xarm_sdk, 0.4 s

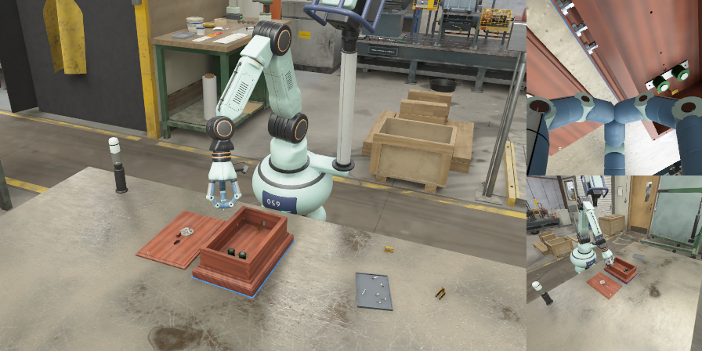R 420 -41 137, 29 18 -94, 81 49 34, 0, tips 0 -8 133, 7 4 132, -7 4 132. Base. Camera 1561 565 907, -82 -34 -45, -39 92 2
arm.set_servo_cartesian([420.1, -40.8, 136.9, 160.2, -0.3, 121.3])
arm.set_gripper_position(0)
arm.move_thumb(0.0, -7.6, 132.5)
arm.move_index(6.7, 3.7, 132.0)
arm.move_middle(-6.7, 4.4, 132.2)
base.move(0.0, 0.0, 0.0)

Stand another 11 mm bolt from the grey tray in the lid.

arm.set_servo_cartesian([358.2, -95.6, 91.1, 160.6, 0.1, 117.0])
arm.move_thumb(0.0, -2.6, 128.4)
arm.move_index(0.2, 0.4, 127.3)
arm.move_middle(-0.3, 0.5, 127.2)
base.move(0.0, -0.1, 0.0)
